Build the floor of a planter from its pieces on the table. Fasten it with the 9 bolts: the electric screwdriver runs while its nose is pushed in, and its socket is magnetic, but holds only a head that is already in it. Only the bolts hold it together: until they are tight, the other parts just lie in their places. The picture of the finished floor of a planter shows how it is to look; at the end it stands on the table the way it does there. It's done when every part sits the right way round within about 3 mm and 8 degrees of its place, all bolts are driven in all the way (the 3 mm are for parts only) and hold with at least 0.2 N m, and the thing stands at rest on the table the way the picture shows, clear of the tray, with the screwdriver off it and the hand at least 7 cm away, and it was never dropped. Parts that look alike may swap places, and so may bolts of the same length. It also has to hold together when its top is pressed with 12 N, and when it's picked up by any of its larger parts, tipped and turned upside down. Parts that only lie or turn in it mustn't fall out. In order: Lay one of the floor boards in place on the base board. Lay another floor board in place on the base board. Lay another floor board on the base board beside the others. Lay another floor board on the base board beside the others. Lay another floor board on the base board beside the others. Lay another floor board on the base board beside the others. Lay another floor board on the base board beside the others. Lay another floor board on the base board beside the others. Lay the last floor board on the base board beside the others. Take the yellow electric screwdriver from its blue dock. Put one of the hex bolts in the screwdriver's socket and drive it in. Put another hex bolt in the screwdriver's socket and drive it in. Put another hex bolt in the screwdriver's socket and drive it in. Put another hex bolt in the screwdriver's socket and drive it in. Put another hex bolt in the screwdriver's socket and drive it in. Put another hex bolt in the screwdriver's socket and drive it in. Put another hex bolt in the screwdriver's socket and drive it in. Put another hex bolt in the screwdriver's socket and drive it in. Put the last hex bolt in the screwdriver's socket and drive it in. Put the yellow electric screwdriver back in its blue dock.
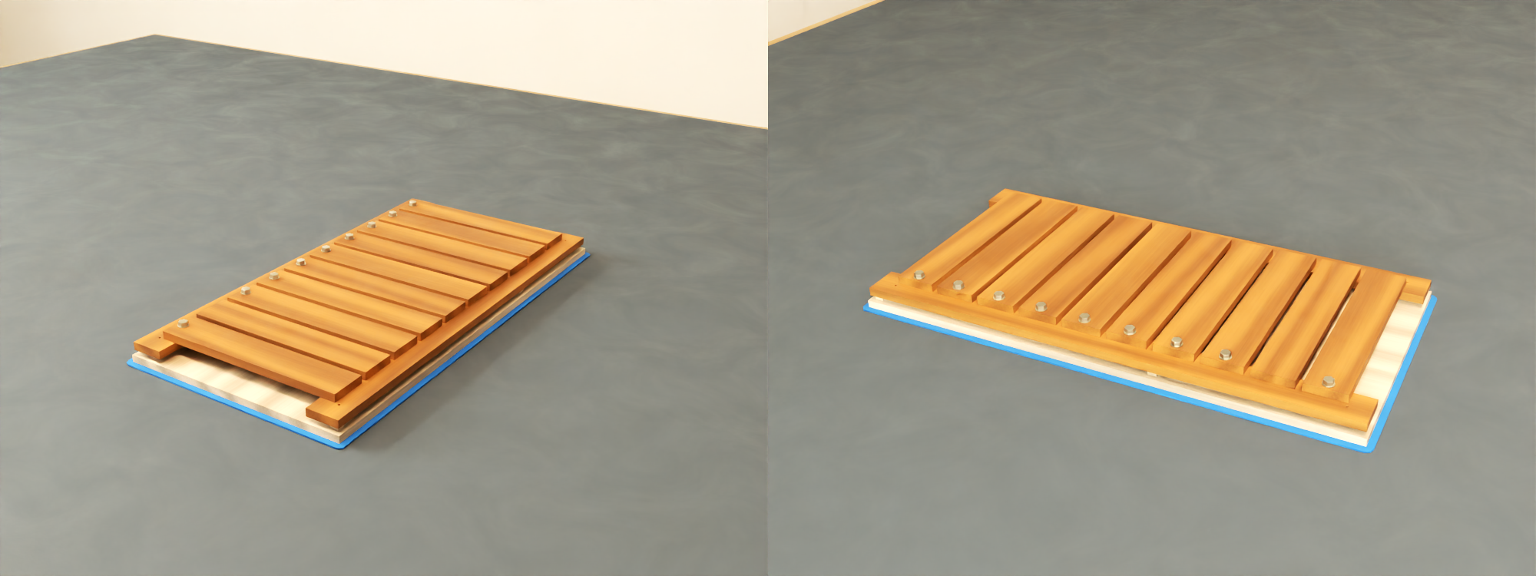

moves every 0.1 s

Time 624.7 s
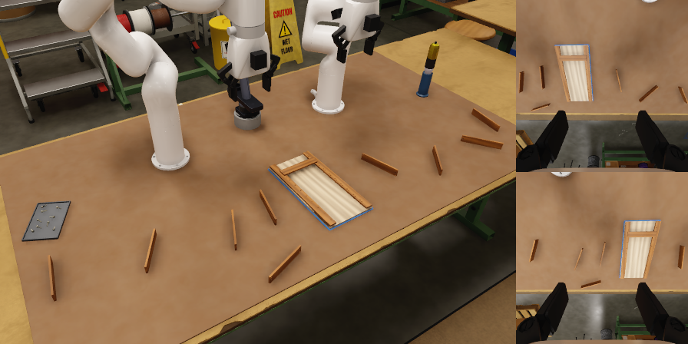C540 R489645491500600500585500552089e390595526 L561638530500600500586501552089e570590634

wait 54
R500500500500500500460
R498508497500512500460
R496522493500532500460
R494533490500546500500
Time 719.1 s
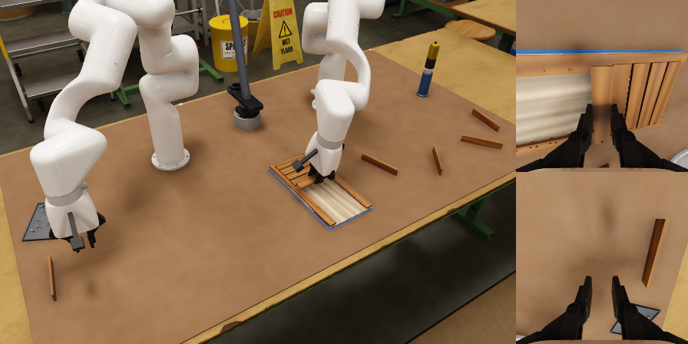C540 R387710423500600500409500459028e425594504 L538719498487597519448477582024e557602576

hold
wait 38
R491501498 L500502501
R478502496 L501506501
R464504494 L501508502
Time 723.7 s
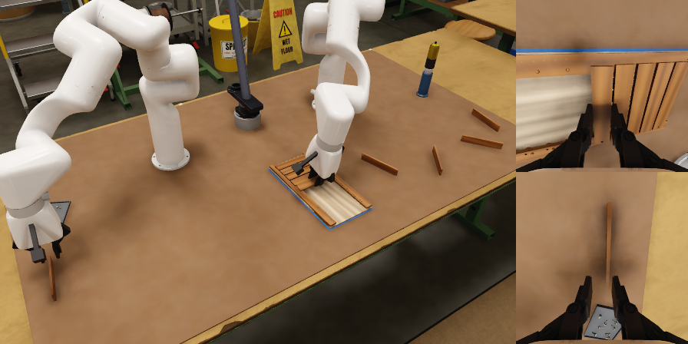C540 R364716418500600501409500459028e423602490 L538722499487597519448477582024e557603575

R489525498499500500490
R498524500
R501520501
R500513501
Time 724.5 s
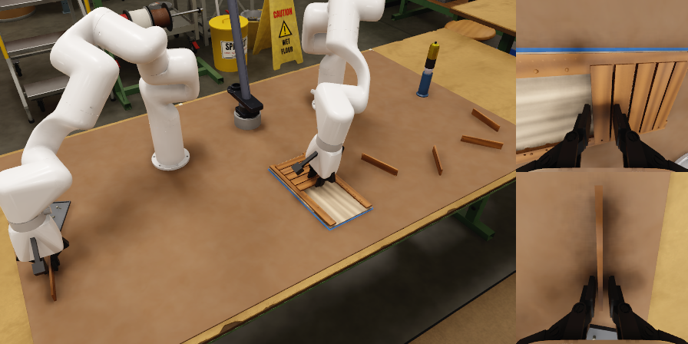C540 R363726418499600500409499459018e421607484 L538722499487597519448477582031e557603575

hold
hold
hold
hold
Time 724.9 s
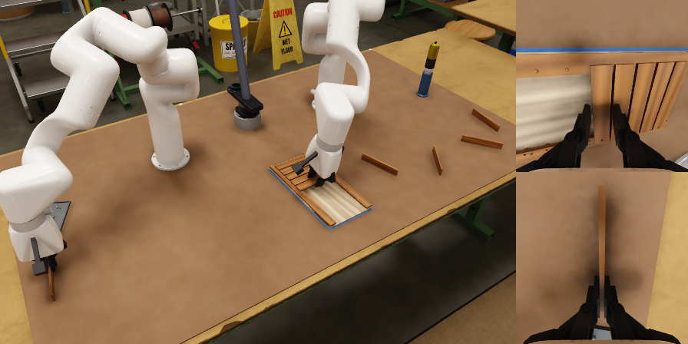C540 R363726418499600500409499459005e421607484 L538722499487597519448477582031e557603575

hold
hold
hold
L500496499
L500489499
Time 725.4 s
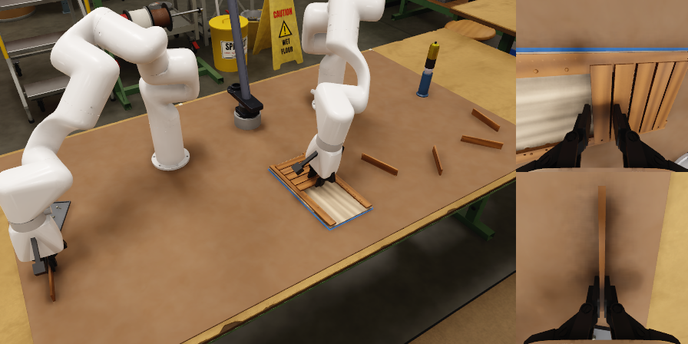C540 R363726418499600500409499459005e421607484 L538722499487597519448477582031e557603575

L500487498
hold
R500493501
R499483501
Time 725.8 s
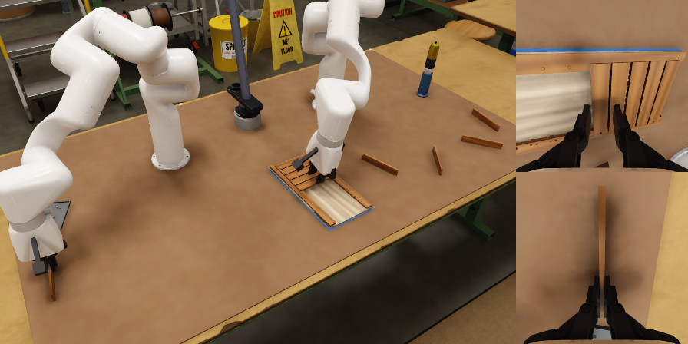C540 R363725419499600500409499459005e422606484 L538719499487597519448477582031e557602576

R498474500
R499472501
R500479500
R500490500
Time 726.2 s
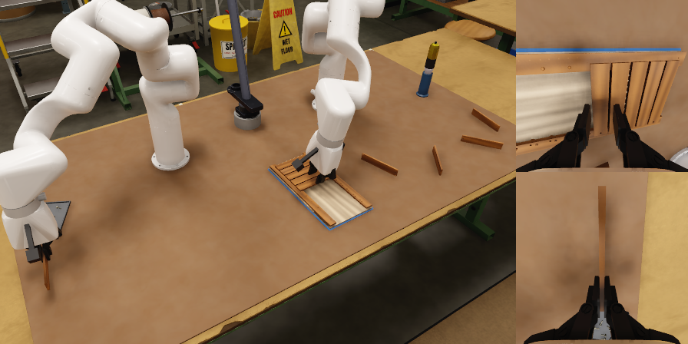C540 R362715418499600499409499459005e422602490 L538719499487597519448477582031e558602576

R500499501501500499500
hold
hold
hold
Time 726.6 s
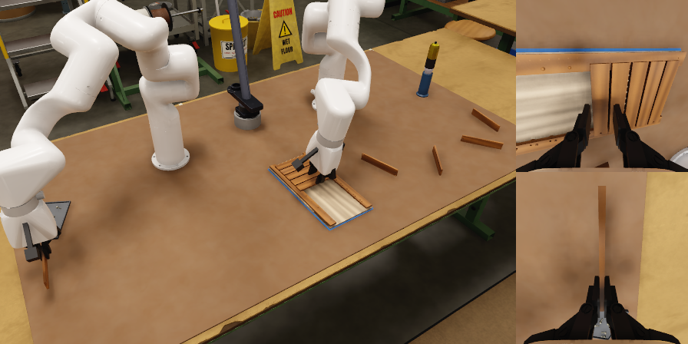C540 R362714419500600500409500459005e421602490 L538719499487597519448477582031e557602576

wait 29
R500499500 L500499500
R500489501 L500490499
R503477502 L500480498499502500505
R517468503501503500500 L500466496497509500500
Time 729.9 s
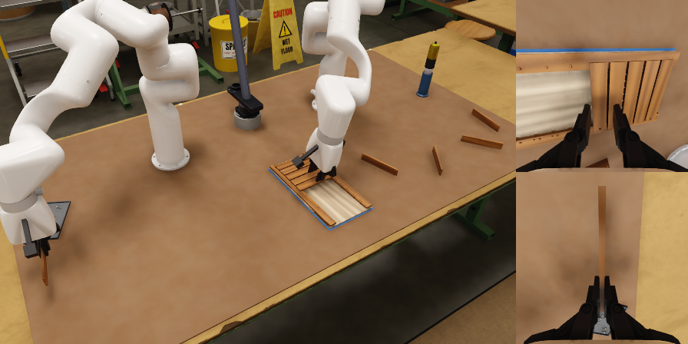C540 R362711419500600500409500459005e422600493 L538716499487597519448477582031e558600578

R536471504503505499500 L501459497495519500500
R549479504504506499500 L502456494491530501500
R552488506504507499500 L504459493490537501500
R554497506505508498500 L505464492490540499500
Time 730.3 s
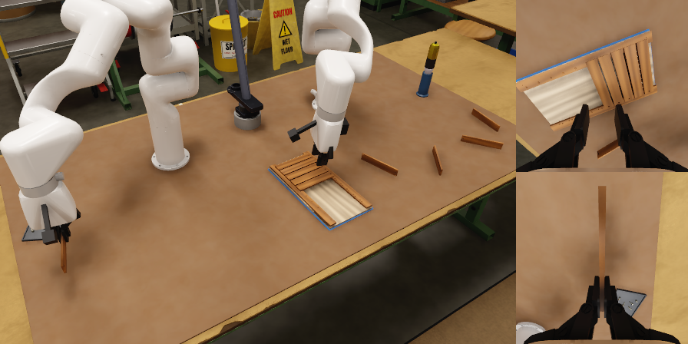C540 R380701421501600503405502467005e424594505 L539697496493599511485488598036e559595587

R554500504504508498500 L505467491490540498500
R553500505504508499500 L504475493492535498500
R555498506504508499500 L504481496494528497500
R553498506505508499500 L501490499497516498500
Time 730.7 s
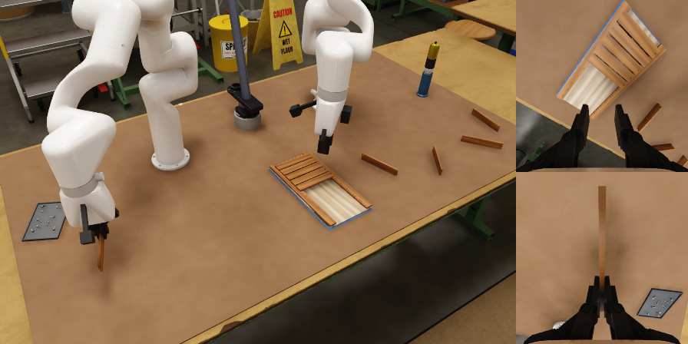C540 R403700423503600509402505479005e425592511 L541686493499600500535500594036e559593594

R554499506505508499500
R555499505506509500500e512501501
R553501507507510501500
R552501510508511501500
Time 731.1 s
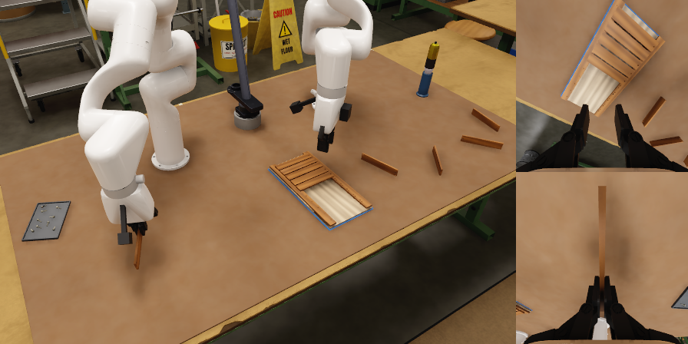C540 R426700426505599516400506493005e429592512 L541685493500600499540501592036e559592594

R553499513509513501500
R552498514511514502500
R553498514513515502500
R552498514514516503500
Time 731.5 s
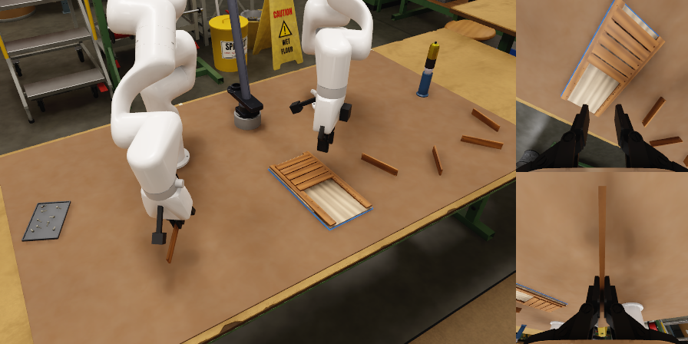C540 R448699432506595530401502514005e435594510 L541685493500600499540501592036e559592594

R552499515515517504500
R552499515516519504500
R553498515518520504500e528517483
R551497515519522504500
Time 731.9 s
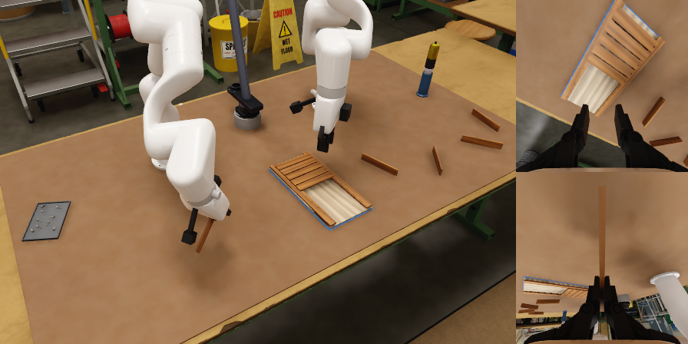C540 R467699438510588546407492537005e446599504 L541685493500600499540501592036e559592594

R548497517520522505500
R547497518523524506500
R550497520524525506500
R549498519525525508500
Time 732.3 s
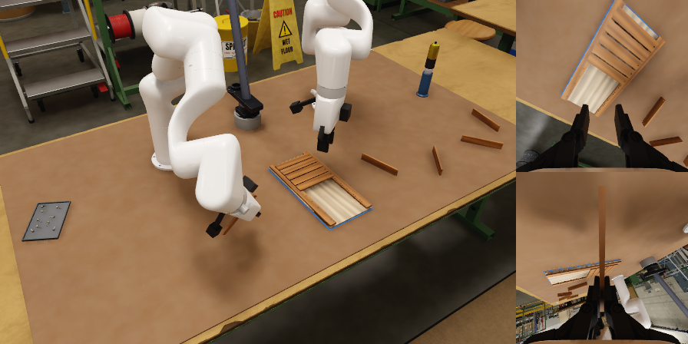C540 R488698446521573565425469559005e454607497 L541685493500600499540501592036e559592594

R551498519527524509500
R553499520530521512500
R553498519532518515500
R552497519532515517500
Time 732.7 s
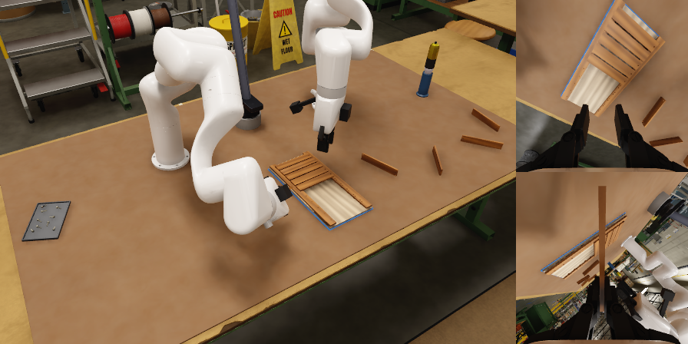C540 R513696456535545582458430557005e460617490 L541685493500600499540501592036e559592594

R550498520533513518500
R549497522533510518500e515534486
R546498523532507518500
R543497526527505515500
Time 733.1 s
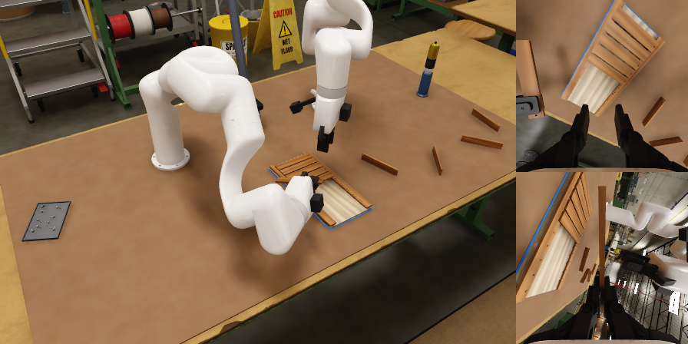C540 R531695464538519590484405527005e466630484 L541685493500600499540501592036e559592594

R539497529521503511500
R531495532513502506500
R525496537507502504500
R520495537e509483521
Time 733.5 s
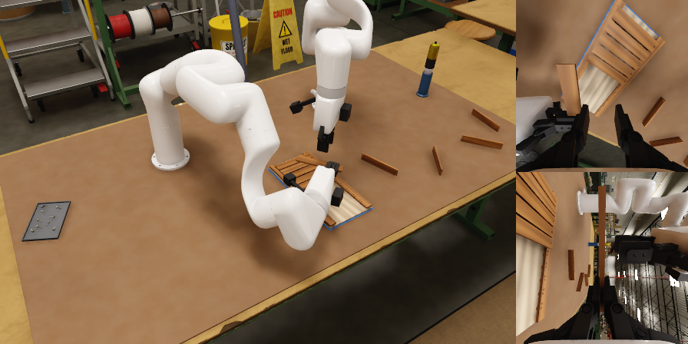C540 R547694480540500592500400500005e470632487 L541685493500600499540501592036e559592594

R516496531
R508499518
R502500506
R500500501
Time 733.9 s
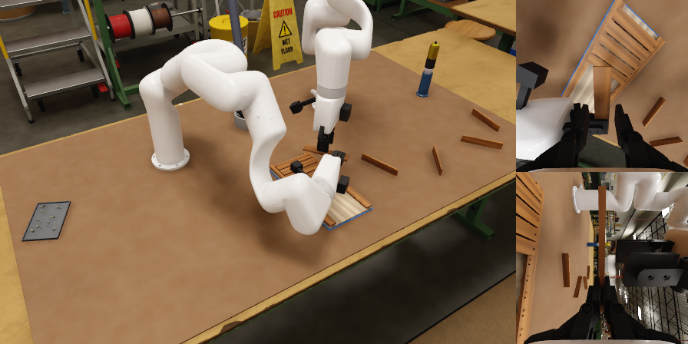C540 R551693488541500591500400500005e472627492 L541685493500600499540501592036e559592594

hold
hold
hold
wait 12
L502504499
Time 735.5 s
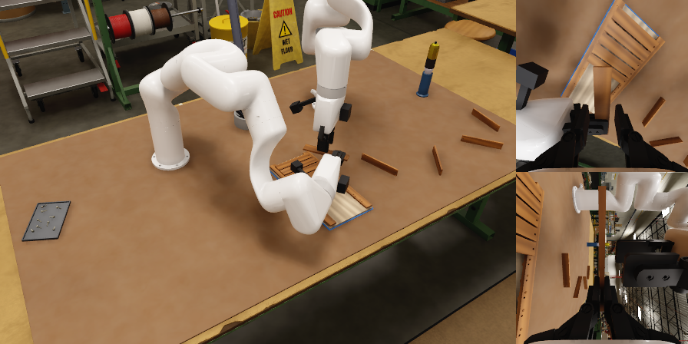C540 R551693488541500591500400500005e472627492 L541685493500600499540501592036e559592594

L503508499
L504511500501501500500
L502508499
L501507500500500500500
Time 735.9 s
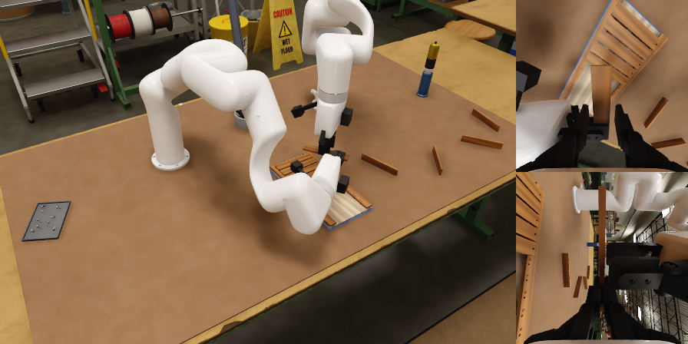C540 R551693488541500591500400500005e472627492 L542688493500600500541500591036e559593593

L500505501
L500503501
hold
L500500500500500500482
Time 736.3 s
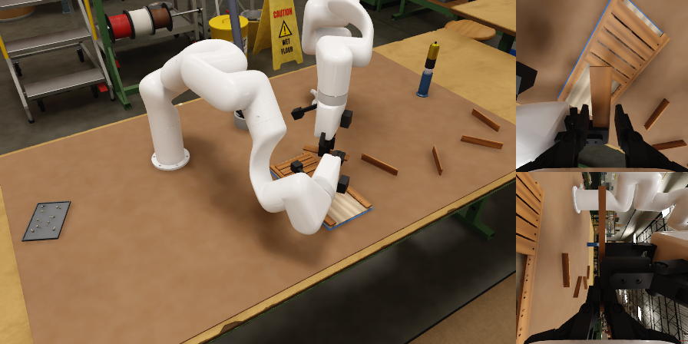C540 R551693488541500591500400500005e472627492 L542690493500600500541500591036e559593592

hold
hold
hold
hold
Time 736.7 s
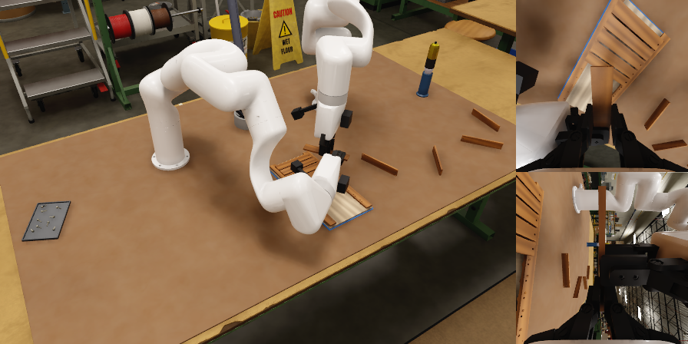C540 R551693489541500591500400500005e472627493 L542690493500600500541500591025e559593592

hold
hold
L500500500500500500493
L500500500500500500504
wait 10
R500500500500500500516
hold
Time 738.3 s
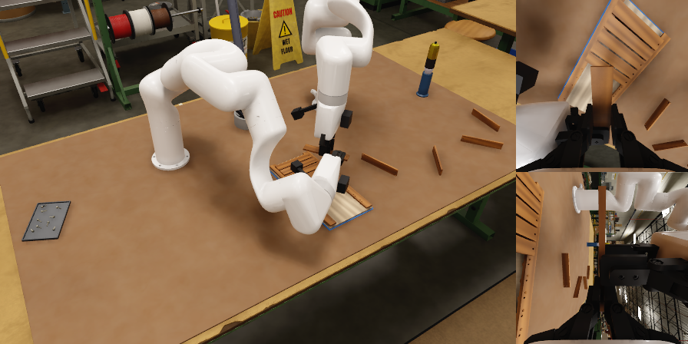C540 R551693488541500591500400500006e472627493 L542690493500600500541500591024e559593592

hold
R500500500 L500500500
R499500498
R494500488
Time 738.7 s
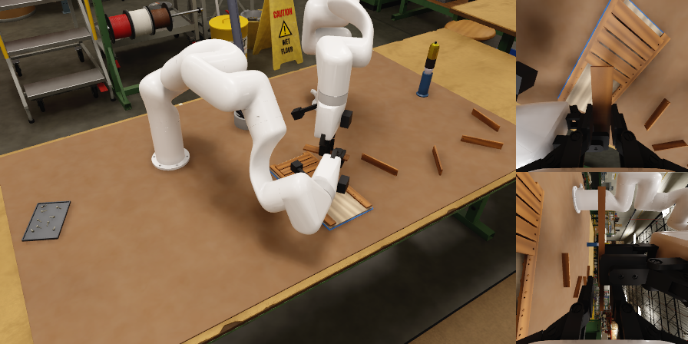C540 R551693488541500591500400500022e472627492 L542690493500600500541500591024e559593592

R487500476500500500514
R480500465497500500500
R475499464494499499500 L500501500501498500500
R467497467484499497500 L500508499502489501500
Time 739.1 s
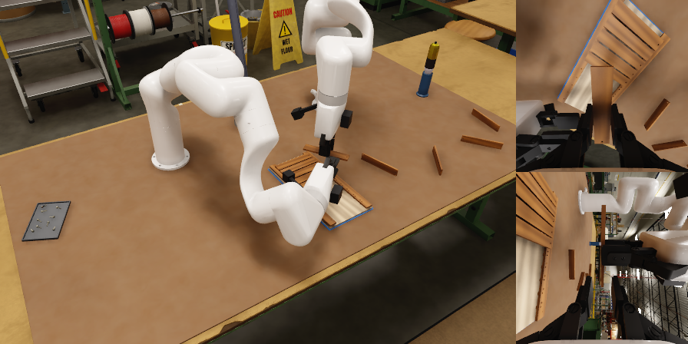C540 R545693478540503591500400503027e469630487 L542690493500600500540500592024e559593592

R458496473475498497500 L500517499505478502500
R452493481468496496500e486456526 L501526500507468502500
R447496487465494497500 L500531500509462502500
R445495488464491497500 L498535501510459501500e495513475
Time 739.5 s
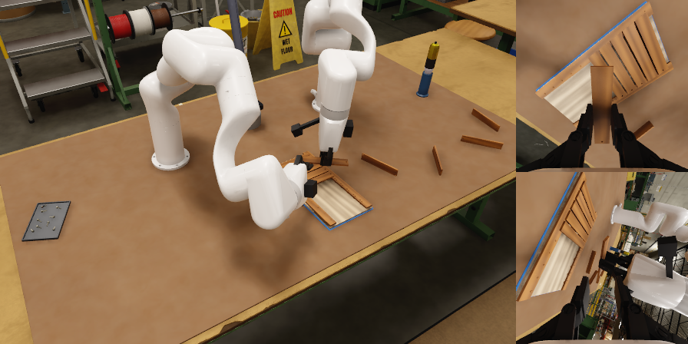C540 R527691467539533586494408538036e462614495 L543698493496600507506493600024e560596585

R442495486463489498500 L498536501511459500500
R443497487465487500500 L498533500509467499500
R445495489465485501500 L500531499507475499500
R445494489465484503500 L499526499503486500500
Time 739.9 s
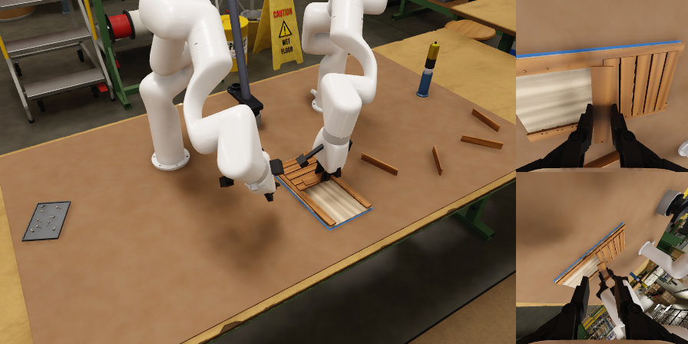C540 R500689461527575561479443579036e447597511 L542714493489598519452478585024e558603575

R445494487465483505500 L500520499
R446494488466482507500 L501512500
R447493487467481508500
R451493487470481509500 L500499499
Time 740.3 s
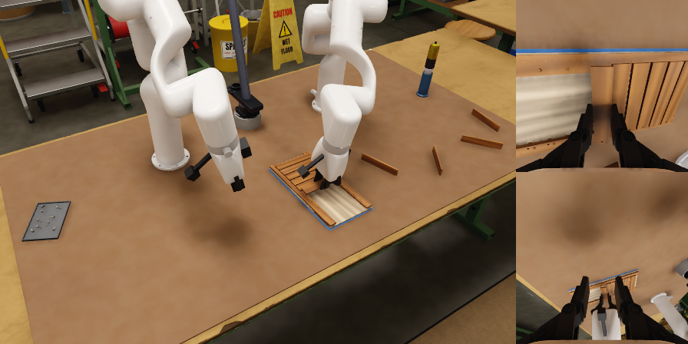C540 R480687455513595529463478590036e418589525 L542720493488597519448477582024e558605572

R456494488474482509500
R472496492483489506500
hold
R500500501498499502500
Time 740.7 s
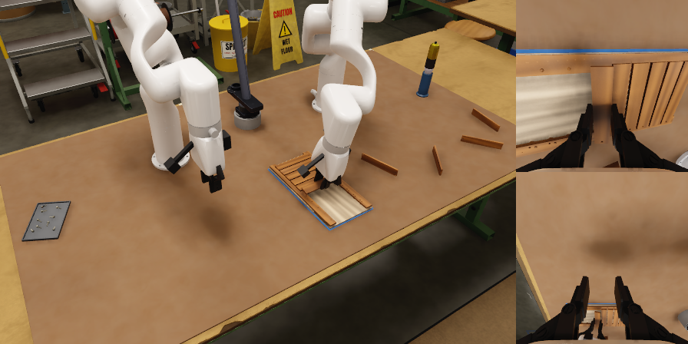C540 R465684451501600501447500585036e403590532 L542720493488597518448478582024e558604572

L500500500
hold
hold
hold
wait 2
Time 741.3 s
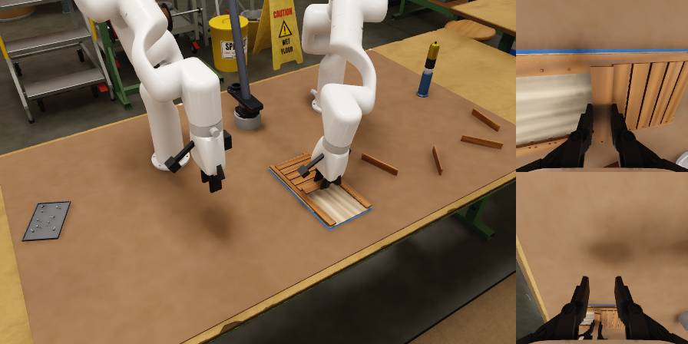C540 R465685451500600500447500584036e403590532 L542720493488597518448478582024e558604572

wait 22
L500501500
L500504500501500499500
L501506500
L501506499
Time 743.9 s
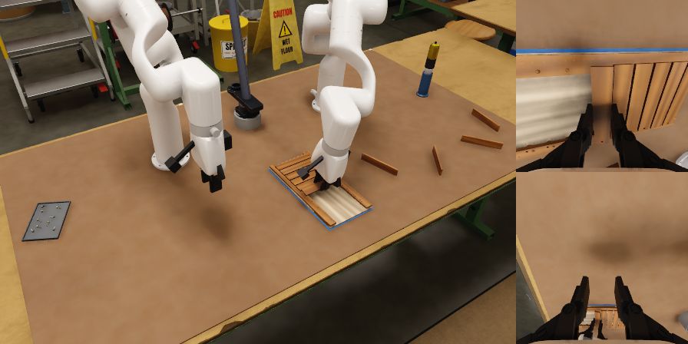C540 R465684451500600500446500584036e403590532 L542721493488597520448477582024e558605571

L501504498
hold
L500501501500500500514
L500501501500500500507
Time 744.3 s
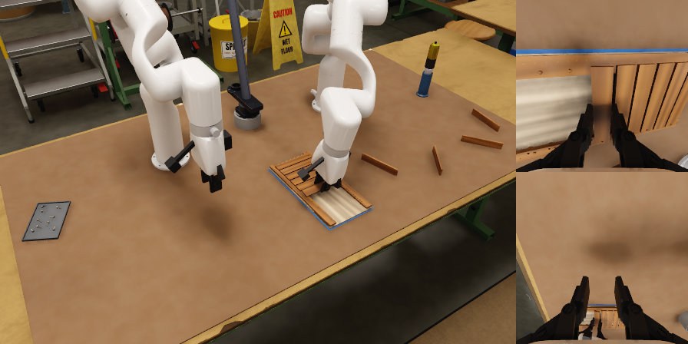C540 R465684451500600500446500584036e403590532 L542722492488597519448477582028e558606571

hold
hold
L500497499
L500490499
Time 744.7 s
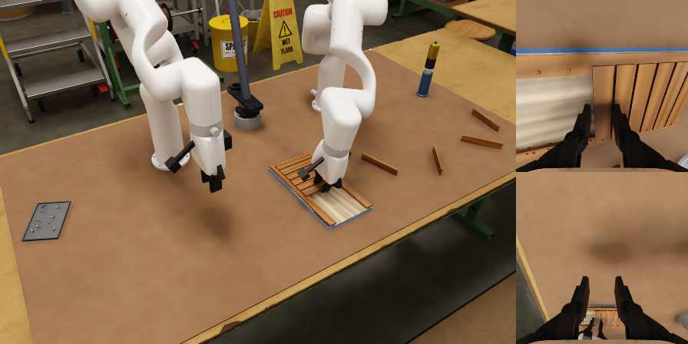C540 R465685451500600500446500584036e403590532 L542721493488597519448477582031e558606571

L501486500
L501491500
hold
hold
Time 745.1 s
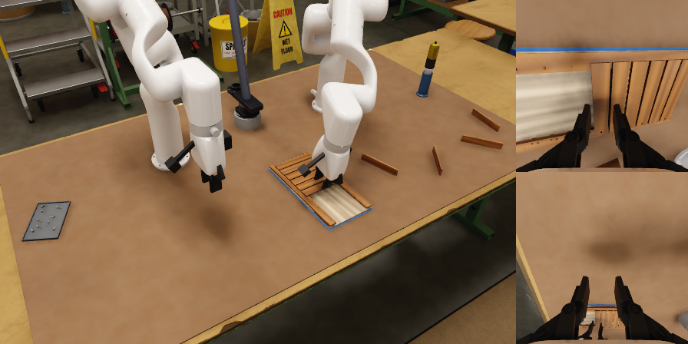C540 R465685451500600500446500584036e403590532 L542718493488597519448477582031e558604572

hold
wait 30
L500494500500499500500
L501482502500497499500
L507472504500488497497
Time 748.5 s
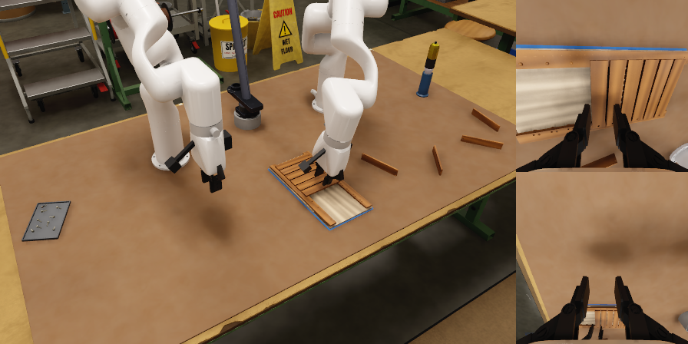C540 R465685451500600500446500584036e403590532 L543713493488598518445478581031e558603574

L517474509500471494500
L527483513500456491500
L530493514499450489500
L530501514499449490500
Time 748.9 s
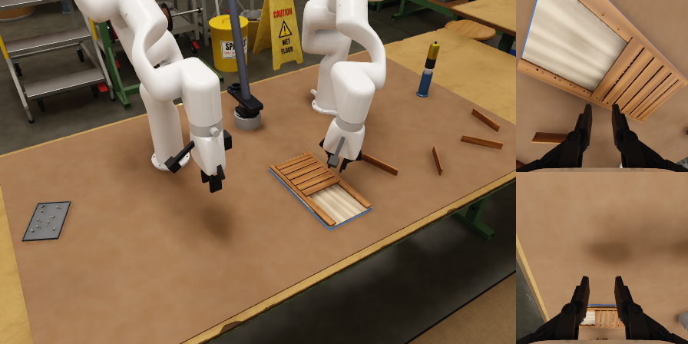C540 R465685451500600500447500584036e403590532 L552707498491599512409487540028e559597584

L529505514499449491500
L529505514498447492500
L526505515497449493500
L527504515496450493500
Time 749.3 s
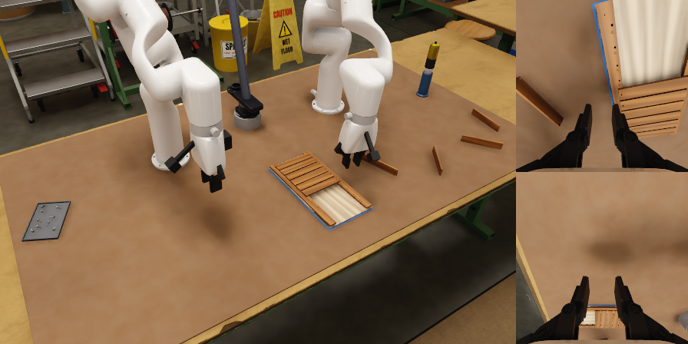C540 R465685451500600500446500584036e403590532 L566710505497600504409498458028e560593591

L524504513496456495500
L518504511497466497500
L510502505498483499500
hold
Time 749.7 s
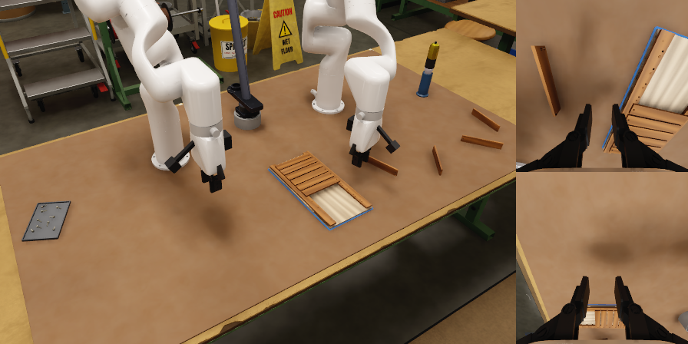C540 R465685451500600500446500584036e403590532 L572711508499600499432499426028e561592596

hold
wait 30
L500500501
L505501509
L512502520
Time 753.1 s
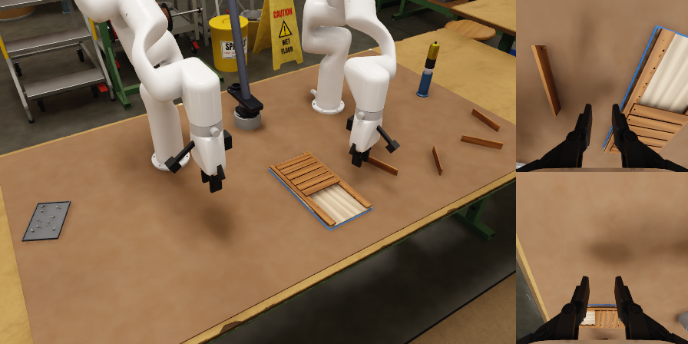C540 R465685451500600500446500584036e403590532 L572711509499600499432499427028e561592597

L521503531500499500500
L524503538
L525508539
L520513533
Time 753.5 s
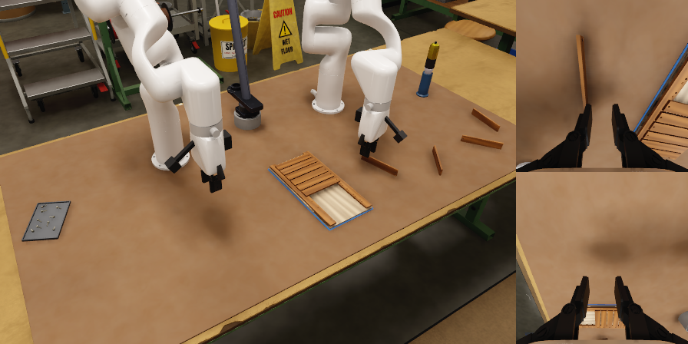C540 R465685451500600500447500584036e403590532 L582713524499600499433499426028e564589607

L512520521
L506523508500500500490
L501524502
L499520500
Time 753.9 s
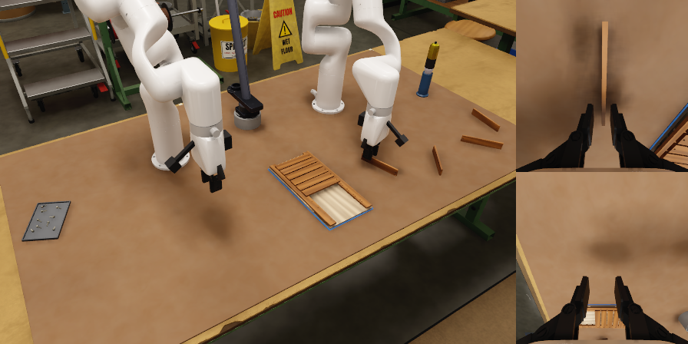C540 R465684451500600500446500584036e403590532 L585722530499600500432499426019e565590603

L499513500
L500506500
hold
L500500500500500499482
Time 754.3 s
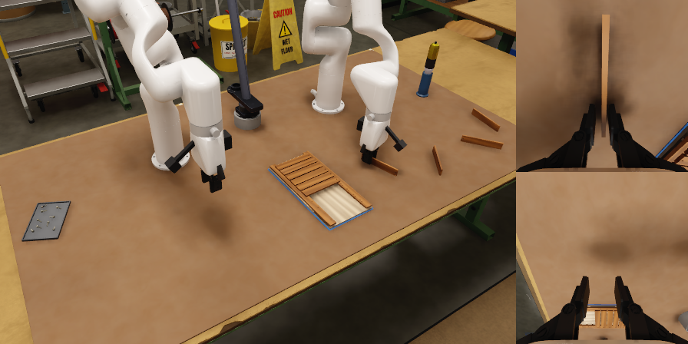C540 R465684451500600500446500584036e403590532 L585725529499600500432499426018e564591599

hold
L500500500500500500500
hold
hold
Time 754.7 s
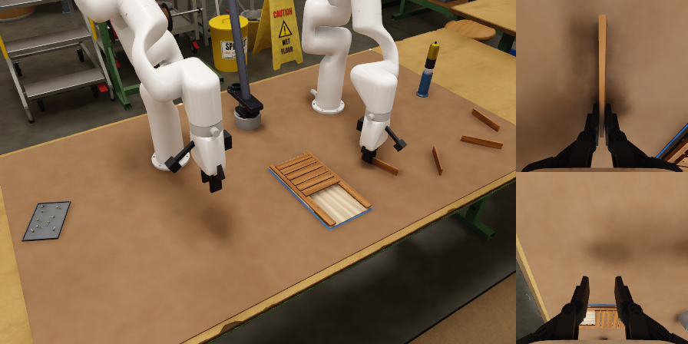C540 R465685451500600500446500584036e403590532 L585725529500600500432500426005e564591599

hold
hold
hold
L499499500
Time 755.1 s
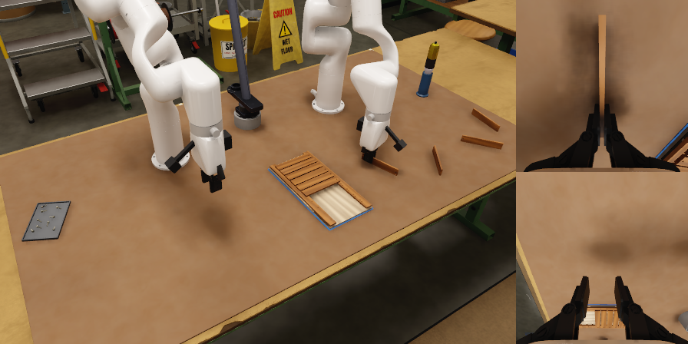C540 R465685451500600500446500584036e403590532 L585725529500600500432500426004e564591599

L499491499
L499480498
L500474499
L500474501
